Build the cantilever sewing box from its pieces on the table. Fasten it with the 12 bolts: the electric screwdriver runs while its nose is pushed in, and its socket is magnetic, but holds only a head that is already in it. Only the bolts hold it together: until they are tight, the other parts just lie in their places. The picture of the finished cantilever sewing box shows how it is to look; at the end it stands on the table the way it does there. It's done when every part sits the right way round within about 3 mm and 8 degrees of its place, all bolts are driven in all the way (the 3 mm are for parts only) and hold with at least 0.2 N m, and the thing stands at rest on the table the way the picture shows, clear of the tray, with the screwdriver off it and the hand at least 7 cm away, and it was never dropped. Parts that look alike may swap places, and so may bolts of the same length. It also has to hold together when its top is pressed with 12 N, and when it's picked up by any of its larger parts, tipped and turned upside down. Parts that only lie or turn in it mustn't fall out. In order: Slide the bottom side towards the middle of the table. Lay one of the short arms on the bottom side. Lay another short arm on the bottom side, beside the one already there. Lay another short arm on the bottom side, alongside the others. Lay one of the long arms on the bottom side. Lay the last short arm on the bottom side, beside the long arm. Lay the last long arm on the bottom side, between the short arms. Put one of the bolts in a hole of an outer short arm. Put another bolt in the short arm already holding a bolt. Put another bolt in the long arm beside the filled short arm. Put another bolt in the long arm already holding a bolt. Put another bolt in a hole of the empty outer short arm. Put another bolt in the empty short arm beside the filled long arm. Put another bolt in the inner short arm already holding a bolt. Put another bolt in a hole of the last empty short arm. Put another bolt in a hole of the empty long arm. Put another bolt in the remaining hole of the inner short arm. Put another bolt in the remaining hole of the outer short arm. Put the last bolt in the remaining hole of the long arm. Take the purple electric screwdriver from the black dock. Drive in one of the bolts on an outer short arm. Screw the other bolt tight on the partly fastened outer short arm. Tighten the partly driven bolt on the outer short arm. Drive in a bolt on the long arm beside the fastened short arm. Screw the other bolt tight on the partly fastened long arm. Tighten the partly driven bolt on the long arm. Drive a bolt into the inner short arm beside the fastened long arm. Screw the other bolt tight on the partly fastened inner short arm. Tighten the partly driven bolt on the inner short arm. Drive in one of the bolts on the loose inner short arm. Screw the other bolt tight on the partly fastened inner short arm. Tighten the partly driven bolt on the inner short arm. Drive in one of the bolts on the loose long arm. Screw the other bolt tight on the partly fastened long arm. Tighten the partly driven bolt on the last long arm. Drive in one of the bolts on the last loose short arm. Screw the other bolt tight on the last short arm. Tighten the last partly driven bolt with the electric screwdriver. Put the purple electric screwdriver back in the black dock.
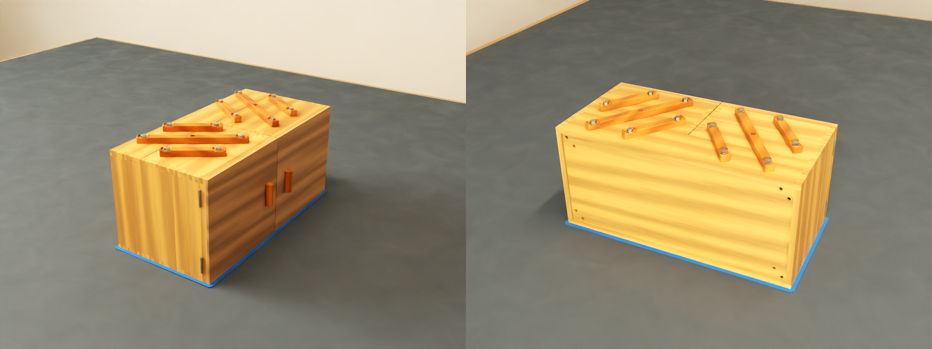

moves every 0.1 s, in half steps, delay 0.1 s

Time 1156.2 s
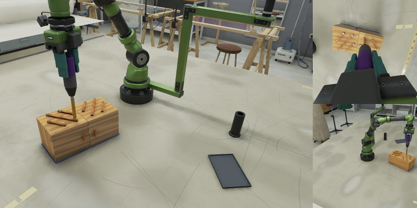C531 R442575418502600499458500409037e455527494

R500500500500540500500
R500500500500540500500
R500500500500538500500
R500500500500538500500
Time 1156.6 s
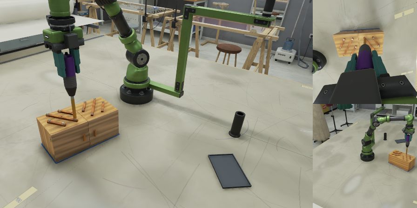C531 R442575418502600498433500425037e456526494

R500500500500538500500
R502500498500536500500
R502500496500524500500
R502502496500504500500
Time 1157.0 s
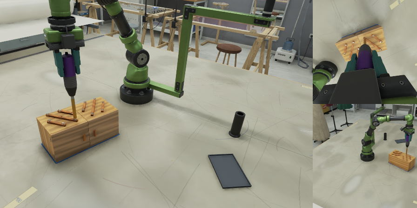C531 R442575418501600498416500446037e458526494

R500502498500494500500
R500498500
hold
hold
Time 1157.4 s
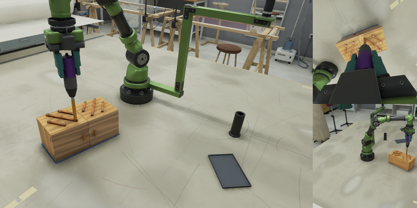C531 R442576417501600498417500445037e458526494

hold
hold
hold
hold
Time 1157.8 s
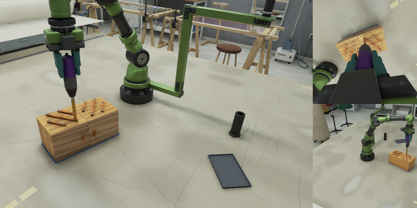C531 R442576417501600498417500445037e458526494

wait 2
R500498500
R500500498
R500502498
R500504500
R500506500
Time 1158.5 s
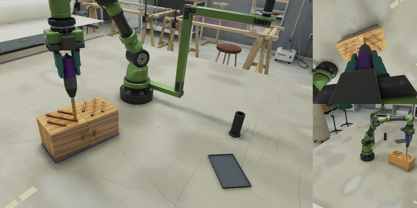C531 R442576417501600499417500445037e457526493

R500506500
R500508500
hold
R500506500
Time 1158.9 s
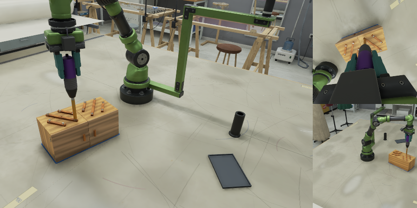C531 R443577417501600498417500445037e458526494

R500508500
hold
hold
hold
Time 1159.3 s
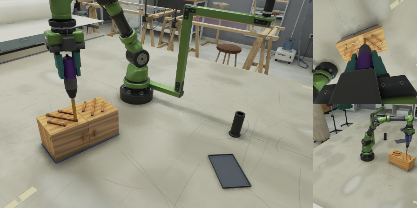C531 R443577417501600498417500445037e458526494

R500502498
R500500498
R500500498
R500498500
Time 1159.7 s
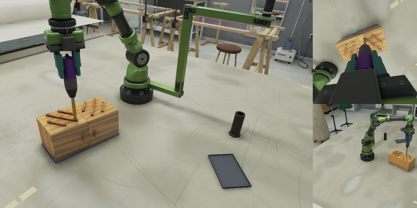C531 R443576417501600499417500445037e458526494

hold
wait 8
R500498500
R498486500
R490476501
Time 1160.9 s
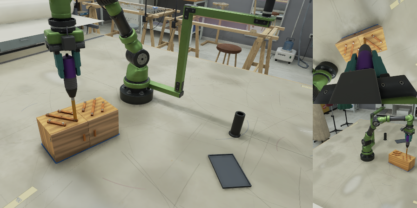C531 R443576417501600499417500445037e458526494

R464476504
R434488507
R416494510
R414496510
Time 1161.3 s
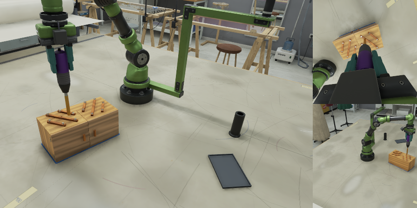C531 R435573418501600498417500444037e456527493

R430496510e470520494
R452498508
R476498505
hold
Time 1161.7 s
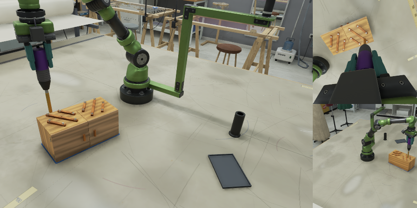C531 R420572420501600498417500445037e450531491

hold
hold
hold
R500498500
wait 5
R498498502
R495500510
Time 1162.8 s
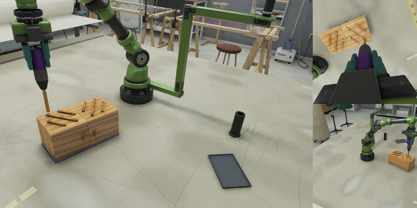C531 R419572420501600498417500444037e449532491

R491502516
R493504510
R496504504
R498504500
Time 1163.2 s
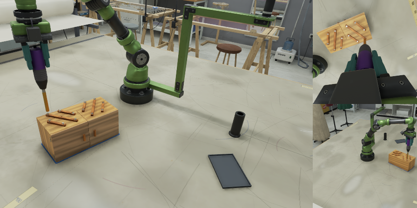C531 R418574423501600498417500445037e449531493

R498502500
R500502500
R500504498
hold
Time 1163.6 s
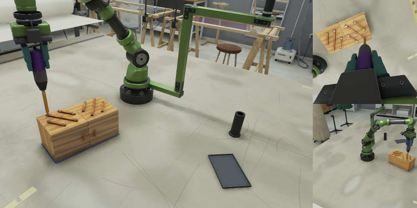C531 R418575422501600498417500445037e449531493

R500502500
hold
R500500502500496500500
R500500502500482500500
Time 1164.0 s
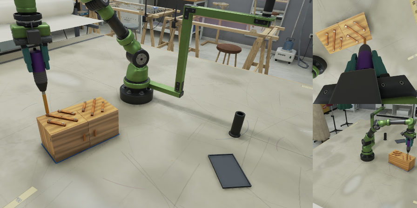C531 R418575422501600498417500444037e449531493

R500502502500468500500
R500502500500462500500
R500502500500462500500
R500500500498462500500
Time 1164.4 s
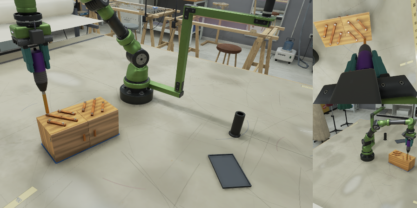C531 R418575423501600499432500427037e448531493

R500500500498462500500
R500500500500460500500
R500500500500462500500
R500500500498470500500
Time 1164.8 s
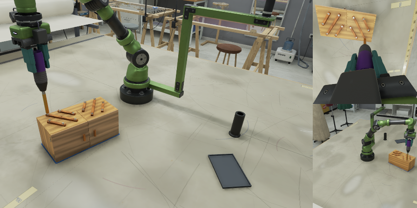C531 R418575423502600499456500410037e448531493

R500498502498484500500
R500498500500508500500
R500498500500528500500
R500498500500538500500
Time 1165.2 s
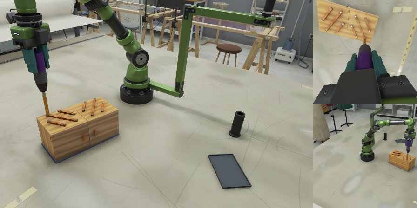C531 R418576423502600499459500409037e448531494

R498498500500540500500e498500502
R500498498500540500500
R500498498500538500500
R500498498500538500500
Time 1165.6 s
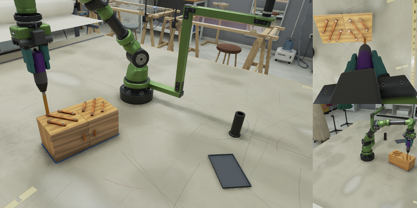C531 R418576423502600498435500424037e448531494

R500498498500538500500
R500498498500536500500
R500498500498528500500
R500498500498510500500
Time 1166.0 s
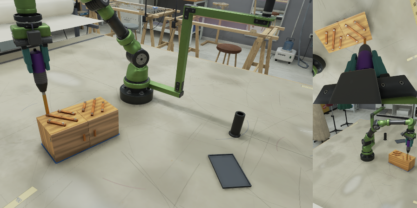C531 R418576423501600498417500444037e449531493

R500498500500496500500
R500498500500494500500
R500500500
hold
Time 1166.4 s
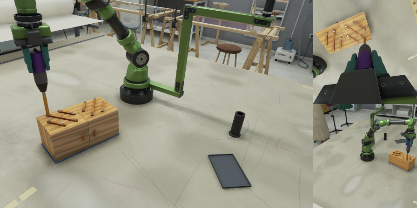C531 R418576423501600498417500444037e449531493

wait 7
R500502500
R500506500
hold
R498506498
